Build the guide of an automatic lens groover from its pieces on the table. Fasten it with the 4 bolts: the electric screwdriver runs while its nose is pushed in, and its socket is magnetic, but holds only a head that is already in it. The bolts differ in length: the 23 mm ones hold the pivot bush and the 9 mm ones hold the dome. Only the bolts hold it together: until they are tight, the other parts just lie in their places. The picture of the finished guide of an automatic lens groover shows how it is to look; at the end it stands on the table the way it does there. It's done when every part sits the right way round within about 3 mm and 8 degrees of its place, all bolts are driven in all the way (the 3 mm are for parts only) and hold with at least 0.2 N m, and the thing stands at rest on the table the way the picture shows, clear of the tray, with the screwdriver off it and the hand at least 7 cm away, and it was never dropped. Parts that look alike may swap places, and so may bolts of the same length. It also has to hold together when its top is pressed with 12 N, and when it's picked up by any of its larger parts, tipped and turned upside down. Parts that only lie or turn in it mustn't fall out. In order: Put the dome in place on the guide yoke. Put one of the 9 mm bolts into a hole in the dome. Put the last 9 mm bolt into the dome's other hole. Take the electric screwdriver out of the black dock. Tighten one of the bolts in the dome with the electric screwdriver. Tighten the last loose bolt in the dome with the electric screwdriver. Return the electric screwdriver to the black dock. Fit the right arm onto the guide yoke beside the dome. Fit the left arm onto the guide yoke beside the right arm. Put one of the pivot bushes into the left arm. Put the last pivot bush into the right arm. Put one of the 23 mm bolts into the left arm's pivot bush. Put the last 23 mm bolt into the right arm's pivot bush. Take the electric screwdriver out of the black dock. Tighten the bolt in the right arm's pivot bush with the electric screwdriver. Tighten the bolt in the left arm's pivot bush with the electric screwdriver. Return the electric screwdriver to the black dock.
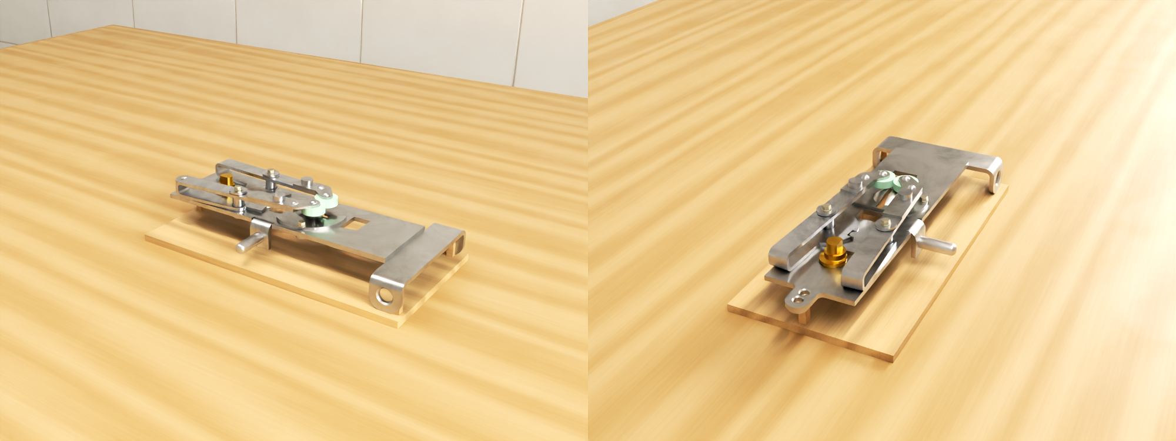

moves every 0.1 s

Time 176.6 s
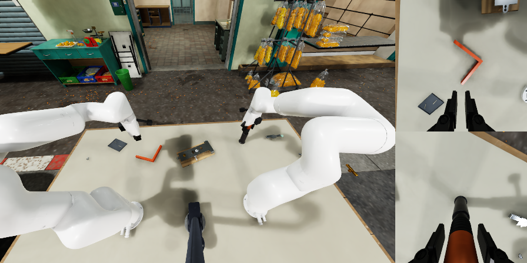C549 R588662397501600501589499546056e584558299 L415653371499600500536500407013e403560269

R500483500
R500476500
R502470501
R505468501499500500497
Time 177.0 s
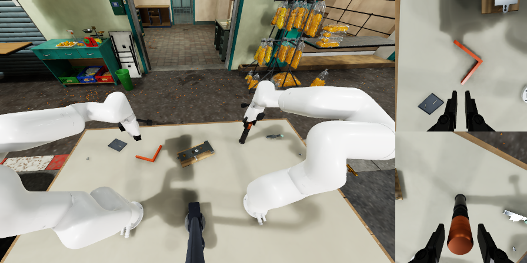C549 R588652397501600501589499546056e585558295 L415653371500600500536500407013e403560269

R515471502499501500500
R526476503499502500490
R540488503499503500500
R549497504500503500490
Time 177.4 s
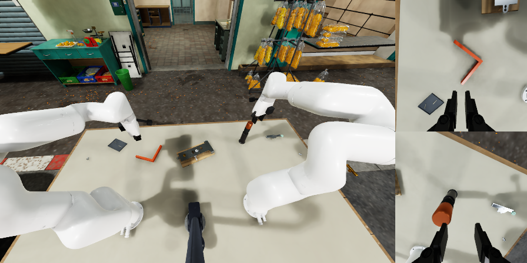C549 R601643399501600501590499543044e586558294 L415653371499600500536500407013e403560269

R555508503499503500500
R556513504500503500491
R552518504500503500500
R551523503500504500496
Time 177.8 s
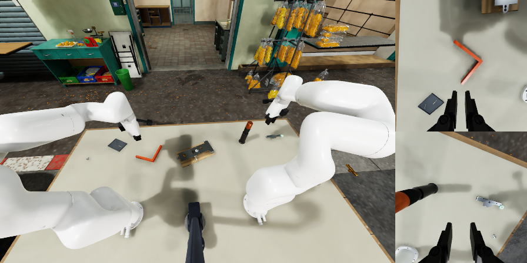C549 R623649400500600500592500539029e587559302 L415653371499600500536500407013e403560269

R546530503500504500500
R540535504500504500500
R534537502500503500500
R527535501501503500500
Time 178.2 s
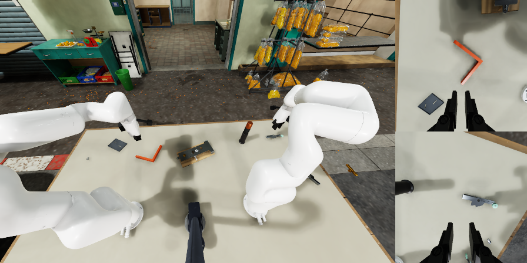C549 R639663402500600499594500535028e588562316 L415653371499600500536500407013e403560269

R519529500e500508521
R511521500
R504511501500501499500
hold
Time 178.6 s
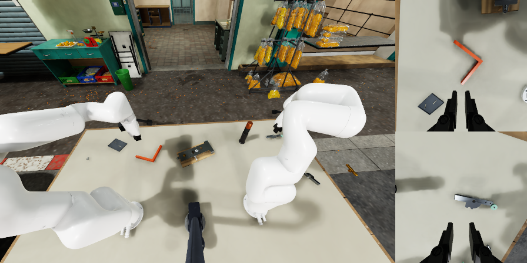C549 R644671401500600499595500532028e588565323 L415653371499600500536500407013e403560269

hold
hold
hold
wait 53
R500500500500501500500
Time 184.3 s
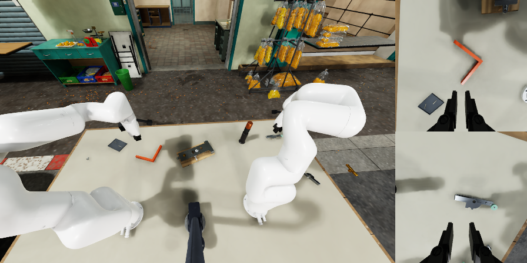C549 R643671402500600499595500532028e588565323 L415653371499600500536500407013e403560269

R500500501501503500500
R499499502501508500500
R498498502500514500500
R497498504500519500500
